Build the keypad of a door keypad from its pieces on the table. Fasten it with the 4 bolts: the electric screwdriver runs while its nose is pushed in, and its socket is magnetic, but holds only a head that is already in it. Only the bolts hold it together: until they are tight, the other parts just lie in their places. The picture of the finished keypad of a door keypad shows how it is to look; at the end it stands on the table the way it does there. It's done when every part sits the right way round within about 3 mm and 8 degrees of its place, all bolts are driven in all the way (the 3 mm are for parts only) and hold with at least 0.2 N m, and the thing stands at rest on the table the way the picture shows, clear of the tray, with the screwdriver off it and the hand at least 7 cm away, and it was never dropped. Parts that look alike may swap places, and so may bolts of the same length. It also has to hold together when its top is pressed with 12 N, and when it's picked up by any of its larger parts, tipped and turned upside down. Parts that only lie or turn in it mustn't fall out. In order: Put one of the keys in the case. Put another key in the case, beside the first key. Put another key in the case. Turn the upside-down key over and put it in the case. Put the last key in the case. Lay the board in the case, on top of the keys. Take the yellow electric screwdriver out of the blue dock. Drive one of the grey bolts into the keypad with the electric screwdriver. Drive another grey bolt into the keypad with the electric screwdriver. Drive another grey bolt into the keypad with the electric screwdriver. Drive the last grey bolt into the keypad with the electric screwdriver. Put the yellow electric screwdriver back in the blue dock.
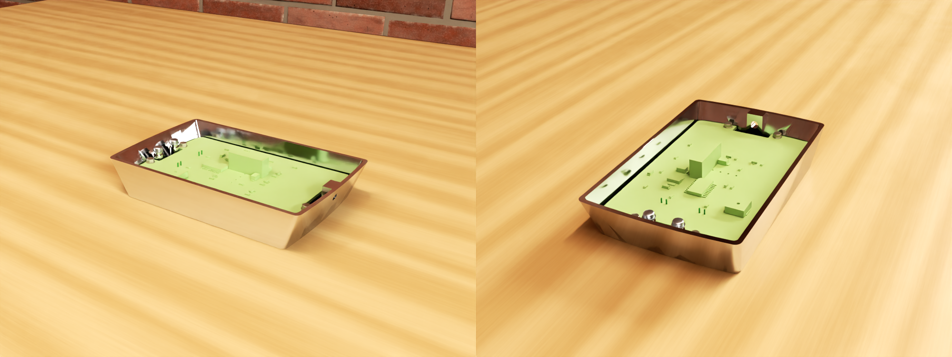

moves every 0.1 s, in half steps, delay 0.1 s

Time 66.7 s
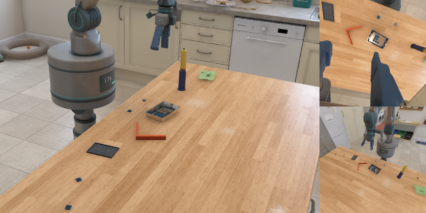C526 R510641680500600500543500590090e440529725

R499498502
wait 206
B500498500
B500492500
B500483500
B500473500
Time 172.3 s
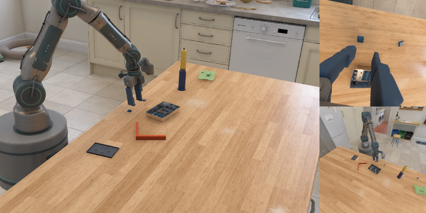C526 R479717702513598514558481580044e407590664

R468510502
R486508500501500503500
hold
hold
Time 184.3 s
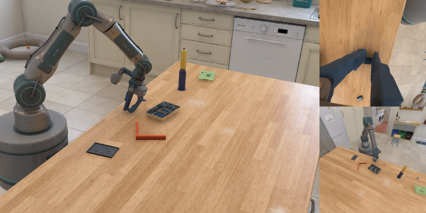C526 R466727696470595503419473553018e422600669

R504462500500506500500
R515454502498516499500
R537462502496534495500
R556476502495552492500
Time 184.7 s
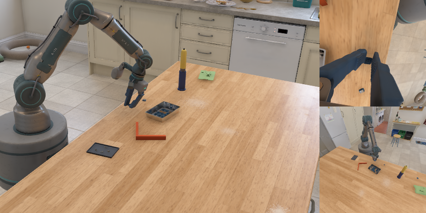C526 R468720696470595504422473557018e419597667

R573488503496568491500
R581496506496576491500
R584500505498578492500
R586500506500578493500
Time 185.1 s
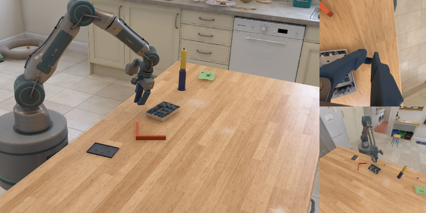C526 R482717697478597512454479586018e423599665

R587498505503580495500
R588498506505580496500
R592496503508578498500
R592496503510576499500
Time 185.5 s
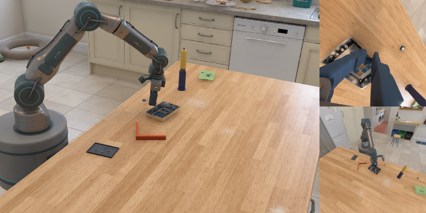C526 R500718699490597521507479598018e429604663

R580500500510566499500
R562504499508554498500
R536506499506534499500
R515506498503516499500
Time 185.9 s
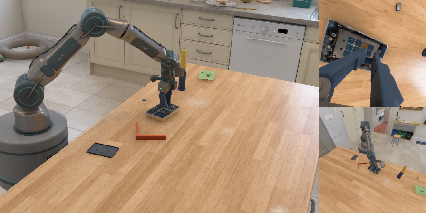C526 R517718699502596529551474582018e435609662

R504504500
R500500500
R498498499501500498500
hold
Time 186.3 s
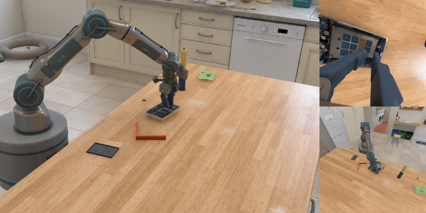C526 R520719699504595530557473578018e437610661

hold
hold
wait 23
R497502501497500501500
R497512501
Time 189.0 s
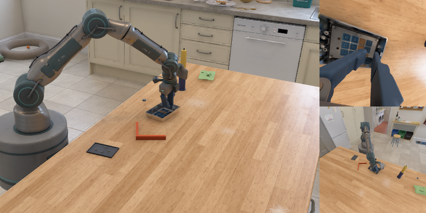C526 R520719699505595531557472577018e436610661

R500524500495498504500
R499530497492498505500
R499526497
R497516501497500501500
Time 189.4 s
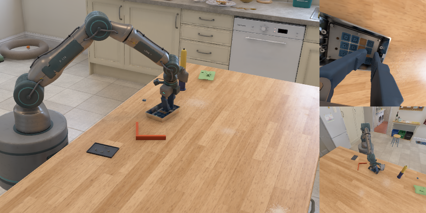C526 R520724699502596527557477579018e439613663

hold
R498498499
hold
hold
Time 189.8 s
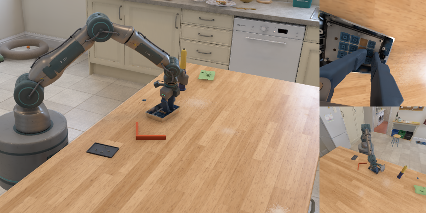C526 R520727699501597526557478579018e440614663

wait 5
R497498501
R497498501500500500514
R497498501500500500504
R497496501
R497494501
R497490501
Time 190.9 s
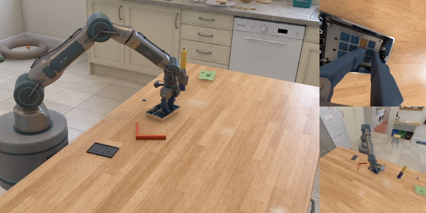C526 R520727699501597526557478579023e440614663

R498486499
R498482499
R499474502
R501470503500500500506
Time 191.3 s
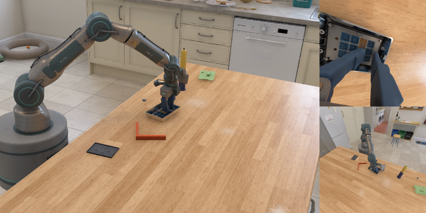C526 R520725699501597526557478579022e439614663

R501468503
R499472502500500500514
R498476503
R501482503
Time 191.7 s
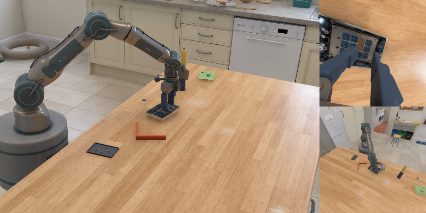C526 R520719700501597526557478579036e438612663

hold
hold
hold
hold
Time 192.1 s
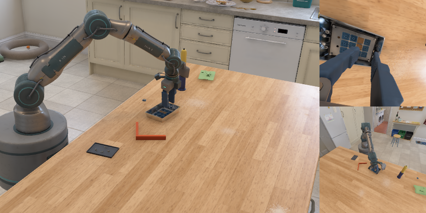C526 R521717700501597526557478579036e438611663

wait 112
R493496503
R483494513498500499500
R470492529497500498505
R454494551495502497500
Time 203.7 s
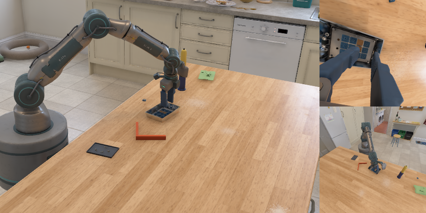C526 R519717702502597525557478579036e437611664

R441498569493502496509
R431498577493502493500
R428498578493502493500
R427498579492502495500
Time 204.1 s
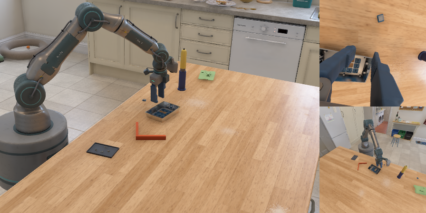C526 R507717716506598520557480580045e429606671

R431498577492502495500
R440500566493500496500
R453504549495500497500
R473508528
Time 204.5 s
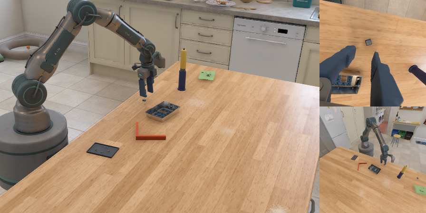C526 R493718731510598515557483580045e420602679

R487508513
hold
R497498501
hold
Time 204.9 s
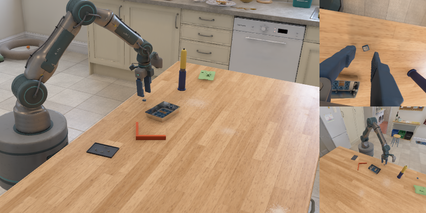C526 R491719734510599514557483580045e419602681

hold
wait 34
R497498498498490499500
R493498496495474497495
R491500492490454494500
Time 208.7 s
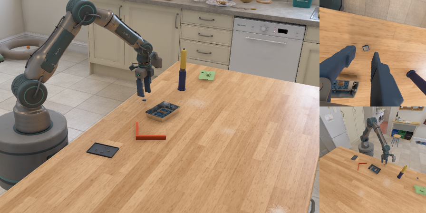C526 R491719734509599513553484583045e419602681

R489502491486434492500
R489504488485424490500
R491504485484420492496
R493502484484420492500
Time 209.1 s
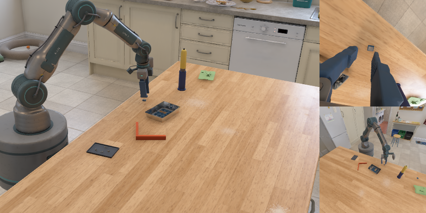C526 R489720732510599509508490599035e418602682

R495502485484420495500
R495502485483420497500
R497502486483420497497
R498500487482420498500
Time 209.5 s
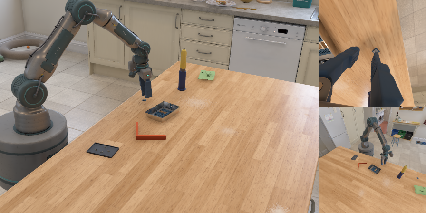C526 R489721729511599503452502588032e418602682

R497500489482420498500
R499500490483420501500
R501500491483420501496
R503500492482420503500
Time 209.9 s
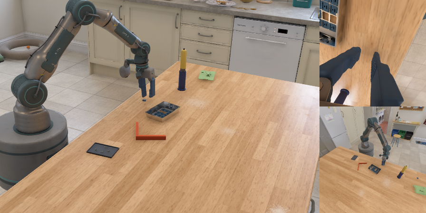C526 R489722726511599497412511546027e418603683

R503498495483420504500
R502498497482420506500
R502498497481420507496
R501500498481420507500
